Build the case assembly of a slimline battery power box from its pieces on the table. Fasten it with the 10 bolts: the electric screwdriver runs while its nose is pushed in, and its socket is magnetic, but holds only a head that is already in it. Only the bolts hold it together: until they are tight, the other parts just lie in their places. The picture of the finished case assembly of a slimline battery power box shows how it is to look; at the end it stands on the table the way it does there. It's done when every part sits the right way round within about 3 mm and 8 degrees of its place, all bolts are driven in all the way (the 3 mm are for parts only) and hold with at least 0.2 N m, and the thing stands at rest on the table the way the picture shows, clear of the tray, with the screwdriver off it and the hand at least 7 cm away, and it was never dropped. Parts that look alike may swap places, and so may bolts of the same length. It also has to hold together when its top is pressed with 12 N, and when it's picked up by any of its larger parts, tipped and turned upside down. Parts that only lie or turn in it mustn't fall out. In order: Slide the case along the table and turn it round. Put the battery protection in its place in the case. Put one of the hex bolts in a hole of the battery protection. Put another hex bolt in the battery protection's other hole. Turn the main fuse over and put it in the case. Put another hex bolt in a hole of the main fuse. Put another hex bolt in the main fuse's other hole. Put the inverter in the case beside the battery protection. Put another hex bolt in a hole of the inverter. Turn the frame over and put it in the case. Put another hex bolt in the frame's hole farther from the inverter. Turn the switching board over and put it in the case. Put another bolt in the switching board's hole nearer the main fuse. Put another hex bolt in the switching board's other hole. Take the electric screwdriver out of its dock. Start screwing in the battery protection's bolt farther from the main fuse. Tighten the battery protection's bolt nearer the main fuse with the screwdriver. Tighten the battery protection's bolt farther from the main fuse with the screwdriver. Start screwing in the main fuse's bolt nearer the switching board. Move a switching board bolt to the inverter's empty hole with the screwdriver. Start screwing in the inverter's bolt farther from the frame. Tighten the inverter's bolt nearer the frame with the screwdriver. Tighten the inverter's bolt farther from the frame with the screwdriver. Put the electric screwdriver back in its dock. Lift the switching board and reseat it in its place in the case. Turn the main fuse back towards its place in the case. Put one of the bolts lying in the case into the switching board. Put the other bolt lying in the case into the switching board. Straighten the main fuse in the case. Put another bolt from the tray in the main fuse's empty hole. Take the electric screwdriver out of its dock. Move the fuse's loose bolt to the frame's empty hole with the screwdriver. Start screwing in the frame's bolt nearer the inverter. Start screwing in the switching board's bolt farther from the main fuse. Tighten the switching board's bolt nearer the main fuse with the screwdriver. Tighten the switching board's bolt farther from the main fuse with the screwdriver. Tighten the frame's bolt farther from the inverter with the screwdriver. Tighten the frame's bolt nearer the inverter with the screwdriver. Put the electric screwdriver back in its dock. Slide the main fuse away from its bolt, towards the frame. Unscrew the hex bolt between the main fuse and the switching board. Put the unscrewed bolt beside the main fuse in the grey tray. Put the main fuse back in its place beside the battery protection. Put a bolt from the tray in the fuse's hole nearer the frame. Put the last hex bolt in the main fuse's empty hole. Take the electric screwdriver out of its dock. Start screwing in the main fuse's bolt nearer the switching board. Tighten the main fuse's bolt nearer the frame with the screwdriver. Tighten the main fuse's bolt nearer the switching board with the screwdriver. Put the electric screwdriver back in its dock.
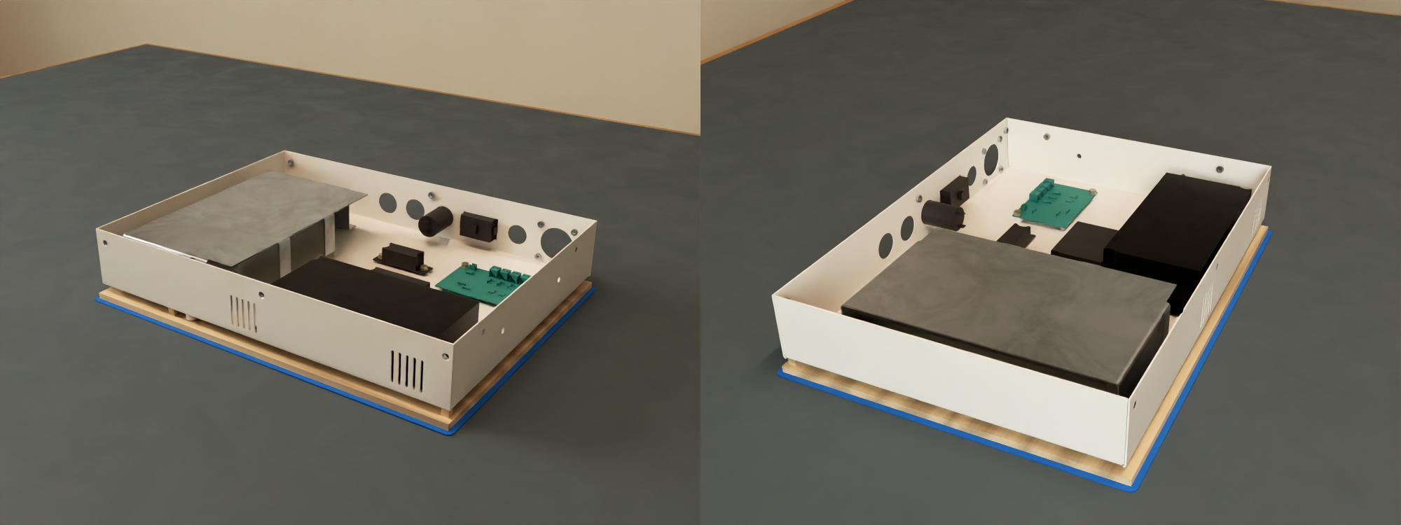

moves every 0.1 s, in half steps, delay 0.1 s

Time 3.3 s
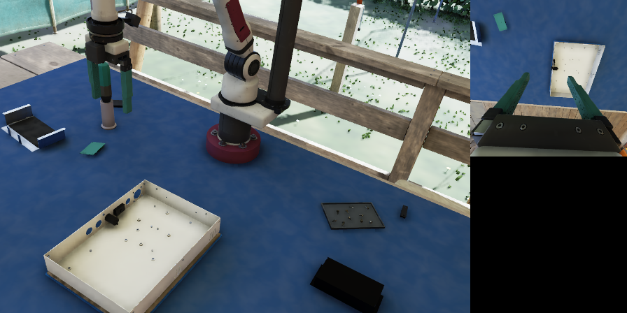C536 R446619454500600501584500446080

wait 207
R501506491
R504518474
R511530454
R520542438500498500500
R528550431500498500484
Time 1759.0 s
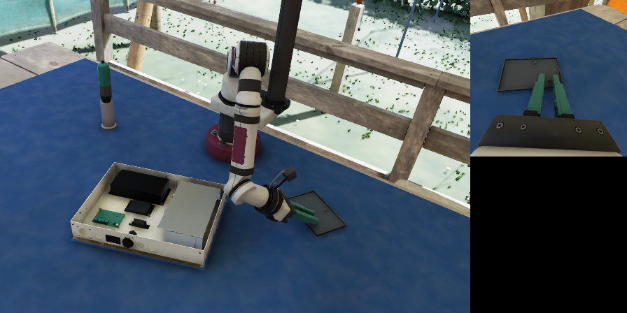C536 R570687449581553526530500405014

R506510502
R506512502
R504510501
R504510501
R506508502
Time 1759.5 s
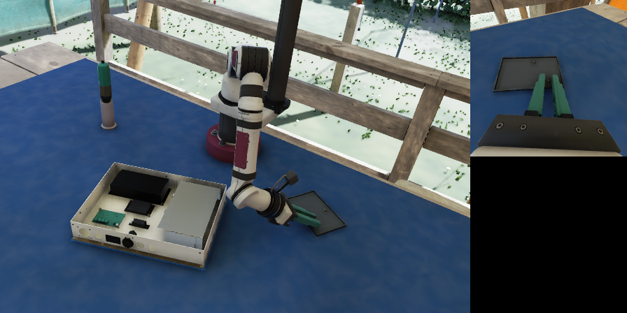C536 R572690449581552526531500405014

R506508502
R503506502
R502504501
R502504501
R503506500
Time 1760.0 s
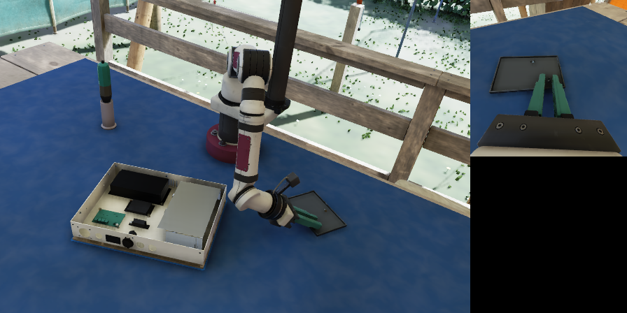C536 R573691449581552526530500405014

R499500502
hold
hold
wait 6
R498500499500500500486
hold
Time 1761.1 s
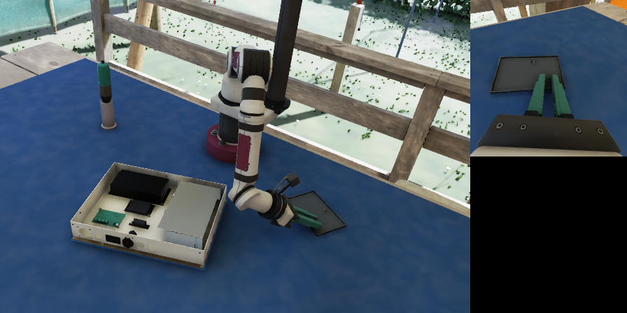C536 R573691449581553526531500405014

R501500498
hold
hold
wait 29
R499498502
R499484502
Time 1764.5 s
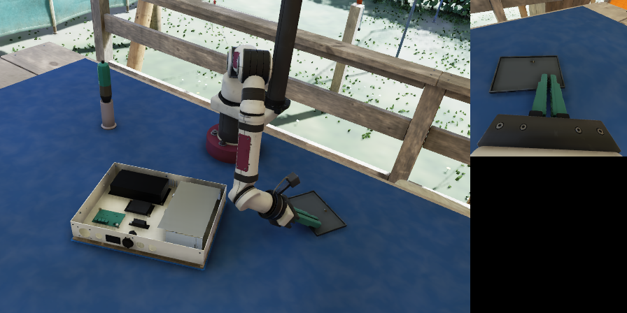C536 R573691449581553526531500405006

R494466501500500503500
R479450502504498508500
R463442503508494513500
R447436508510494520500
R433436513510496527500
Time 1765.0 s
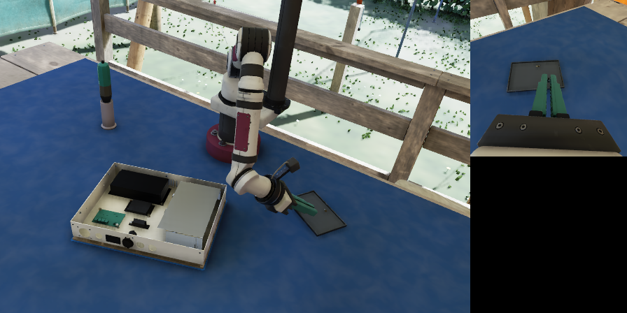C536 R567680450576558529532505405006

R423444514511498533500
R419458510510498534500
R415472508509500536500
R415484505506502536500
R413492501503504537500
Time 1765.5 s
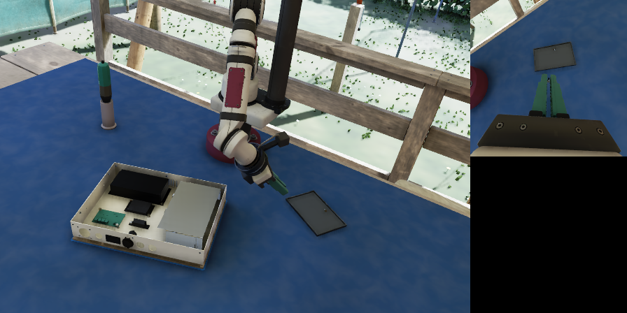C536 R545668452556576533527521406006

R409498496501504536500
R407502492500506537500
R405502488499506539500
R405498488497508538500
R402496488496508536500
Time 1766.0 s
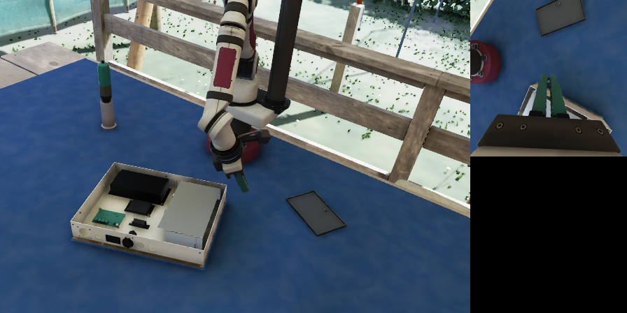C536 R521667451531590530513527405006

R405494488494508535500
R406494486494510535500
R406500486493510537500
R405506488491510536500
R406516486490510535500
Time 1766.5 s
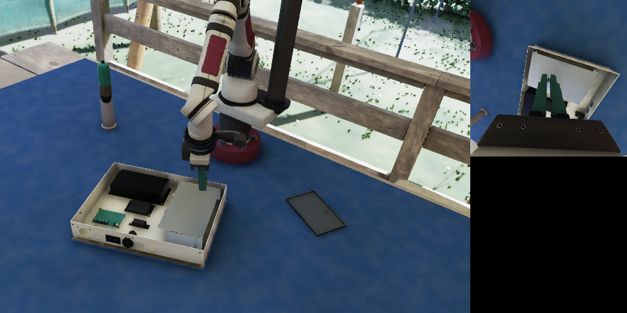C536 R496666447504597523496523403006

R407528482490510535500
R410538481486510532500
R415544480483510530500
R429544483481506526500
R446540483483504520500
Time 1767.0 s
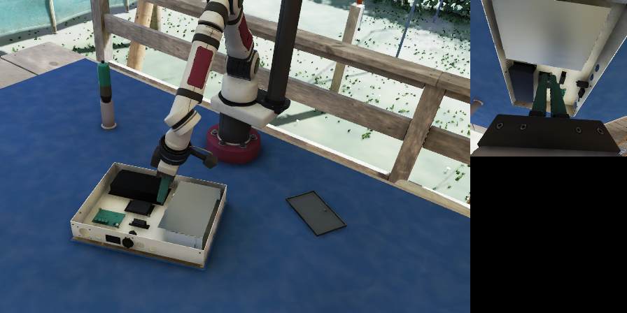C536 R472675443479597512482509402006

R468532486489502512500
R486526495494500505500
R496516499
hold
R500502500
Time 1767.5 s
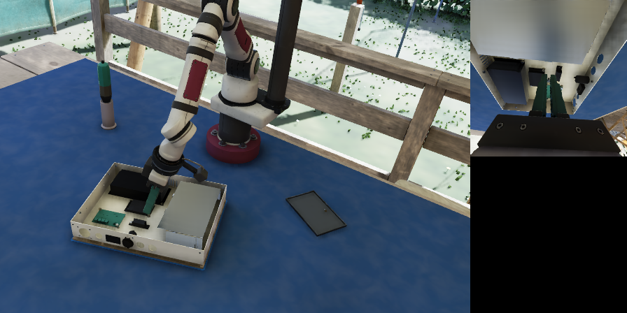C536 R466682441472596506481500402006

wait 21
R501502496501500498500
R504504488501500496500
R505508484501500491500
R504510481501500488500
R504512481501500488500
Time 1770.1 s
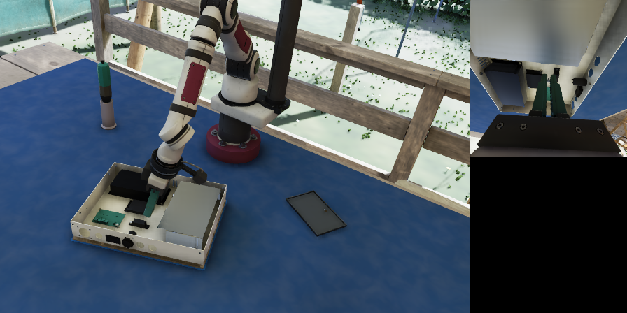C536 R467683439476597507481502402006

R507512480500500490500
R505516484499500492500
R501518491
R500516497
hold
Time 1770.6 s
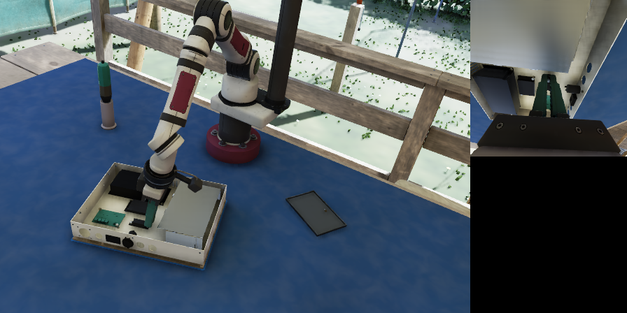C536 R468687434484598507481504402005

hold
hold
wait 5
R499502502
R499504502
R500504500
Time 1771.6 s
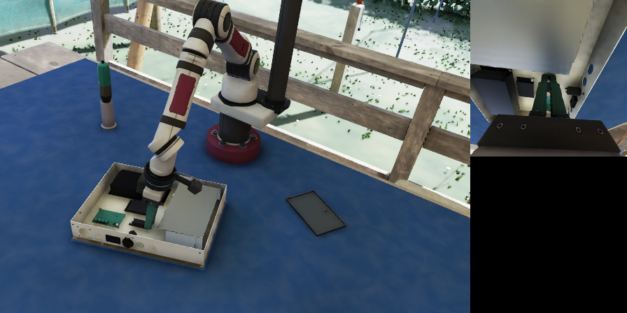C536 R468688435484598507481504402005

R500504500
R500504500
R500504500
R500504500
R500504500
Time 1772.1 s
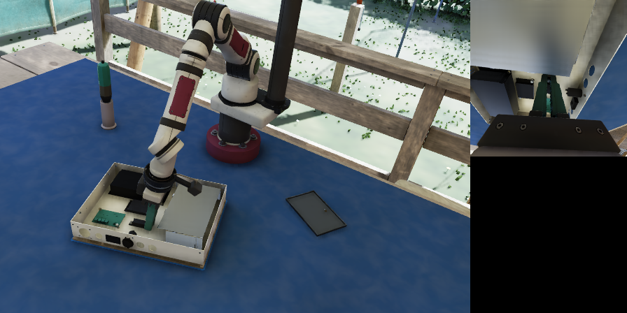C536 R468690435484598507481504402005

R501504498
R501504498
R500500500
hold
hold
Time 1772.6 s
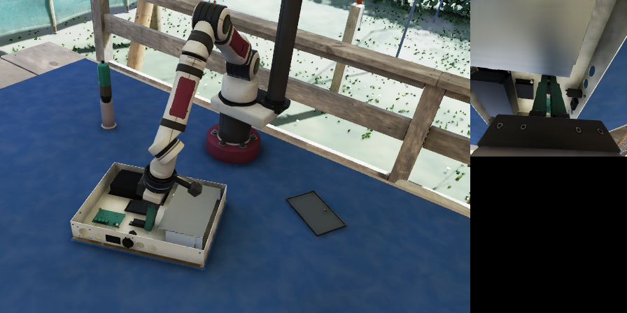C536 R468690434483598507481504402005

hold
hold
hold
hold
hold
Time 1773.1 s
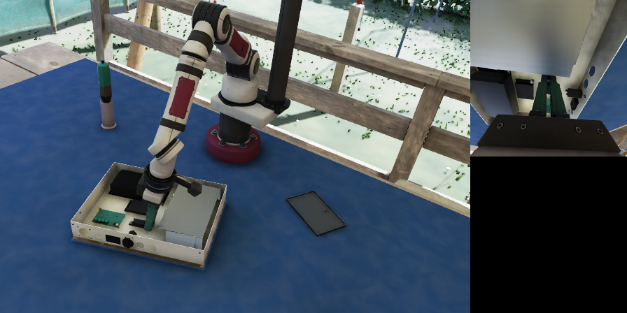C536 R468690435484598507481504402006

hold
hold
R500502500
R497504500
hold
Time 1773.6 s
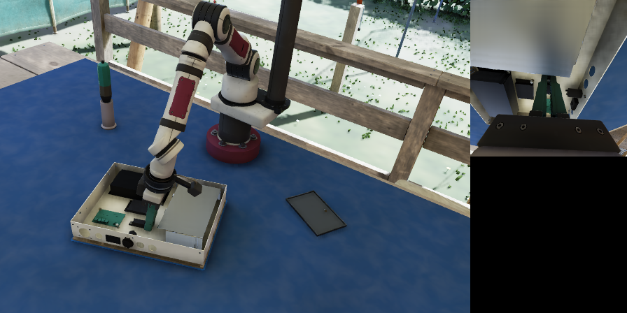C536 R468690435484598507481504402006

hold
hold
hold
hold
hold
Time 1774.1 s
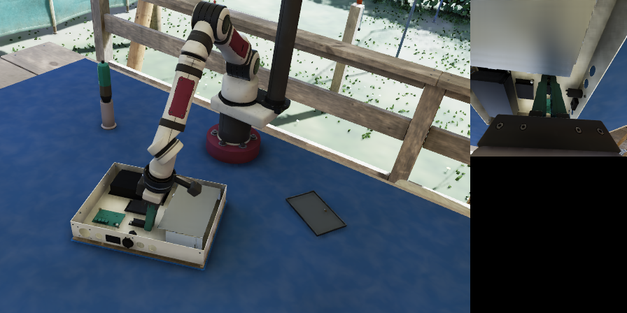C536 R468690435484598507481504402006

hold
hold
hold
R500502500
R500500500
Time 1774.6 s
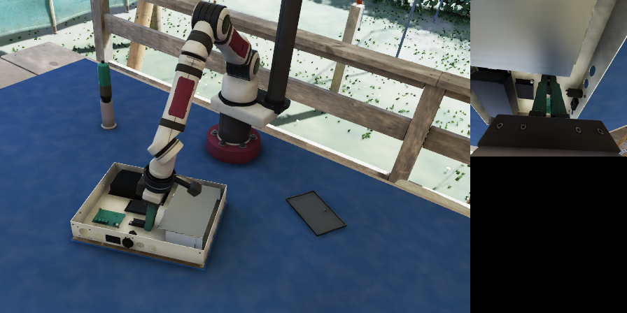C536 R468690435484598507481504402006

R500498500
hold
R500498500500500500514
R500500500500500500504
hold
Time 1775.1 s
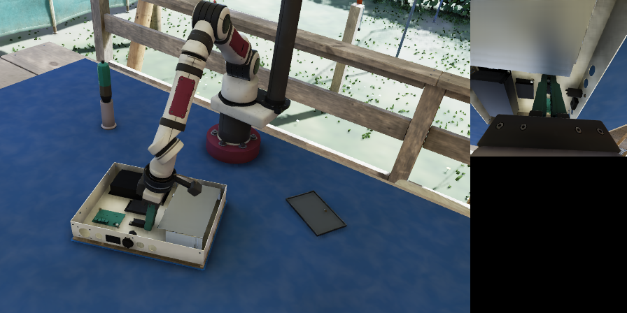C536 R468690435484598507481504402006

hold
hold
hold
hold
hold
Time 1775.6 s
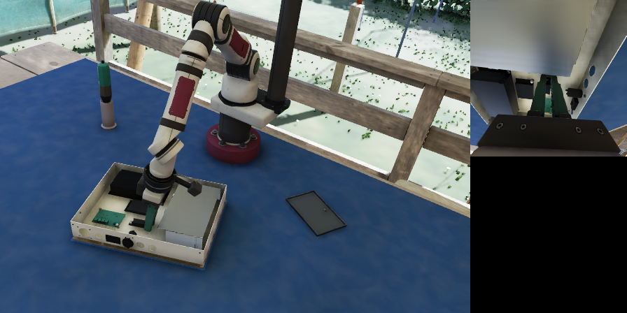C536 R468690435484598507481504402009

hold
hold
hold
hold
hold
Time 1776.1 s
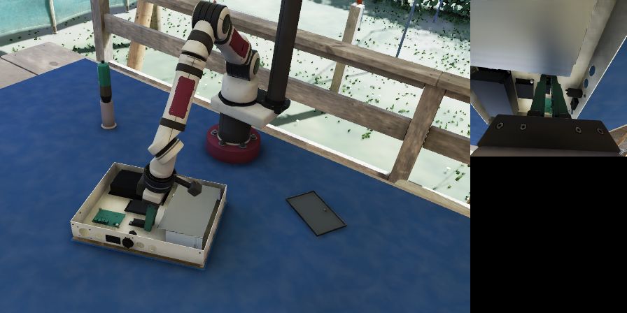C536 R468690435484598507481504402009

R503490500
R504474498
R505468496
R505472496
R504480498
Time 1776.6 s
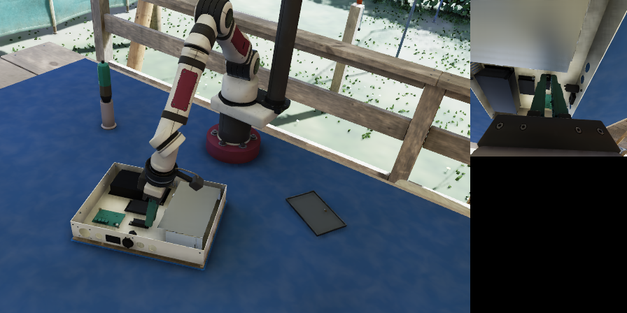C536 R469685434483598507481503402009

hold
hold
hold
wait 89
R493492503502502501500
R487482508502506501500
